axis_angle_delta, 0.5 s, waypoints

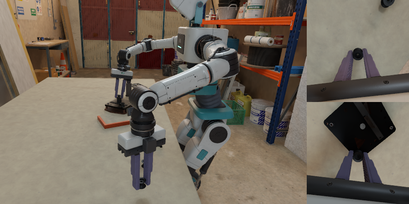R 486 -136 56, 13 8 -99, 96 24 14, 26. L 361 685 49, 0 0 -100, -85 -52 0, 26. Base. Camera 381 1244 491, -8 -94 -32, -100 7 4

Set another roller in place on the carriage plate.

right position: 0.3 0.1 -0.1; rotation: -0.30 0.95 -0.05 6.7; gripper: 0.0
left position: 0.0 0.0 0.0; gripper: 0.0
base: 0.0 0.0 0.0
